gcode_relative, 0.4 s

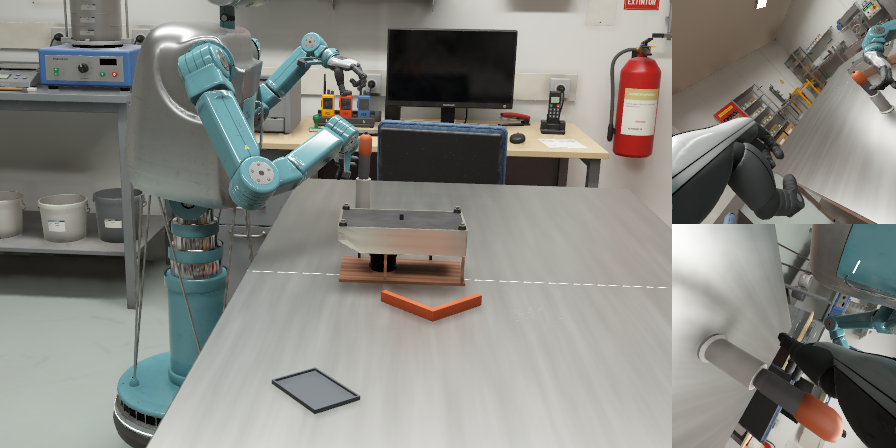R 451 5 883, 68 60 -42, -69 71 -12, 0, tips 64 96 80, 23 81 105, 5 84 111. L 401 420 1012, 35 -24 -91, -74 52 -43, 15, tips 17 -25 106, 17 -68 108, 7 -44 74. Base. Camera 518 -2195 1323, -6 96 -26, 100 7 2

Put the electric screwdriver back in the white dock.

T1 G91 G1 X-43.2 Y-22.4 Z0.9
T2 G91 G1 X0.0 Y0.0 Z0.0 A0.0 B0.0 C0.0 S15.5
